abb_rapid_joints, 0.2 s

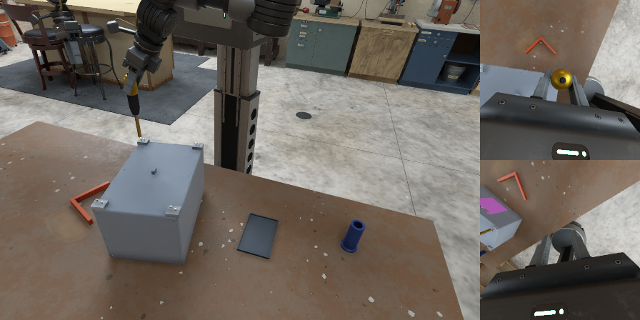R joints 110 58 -111 119 -69 8 -17, 470 -333 358, 11 21 -97, -19 -96 -23, 39. L joints 89 24 -82 102 -70 -4 99, 554 39 376, 18 -44 -88, -93 -38 0, 34. Torso joints 870. Base. Camera 1058 660 678, -72 -38 -58, -50 87 5
T_ROB_R: MoveAbsJ [110.3,58.4,-110.5,119.4,-68.7,8.3,-16.7], vmax, fine, tool0;
T_ROB_R: g_MoveTo 39.4;
T_ROB_L: MoveAbsJ [89.3,23.7,-81.7,101.6,-70.1,-3.9,99.1], vmax, fine, tool0;
T_ROB_L: g_MoveTo 34.1;
Set_torso [869.8];
Set_base [0.0,0.0,0.0];

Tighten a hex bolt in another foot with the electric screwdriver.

T_ROB_R: MoveAbsJ [110.3,58.4,-110.5,119.5,-68.7,8.3,-16.7], vmax, fine, tool0;
T_ROB_L: MoveAbsJ [89.1,23.6,-81.7,102.3,-70.1,-4.3,99.7], vmax, fine, tool0;
T_ROB_L: g_MoveTo 0.0;
Set_base [-0.1,0.0,0.0];
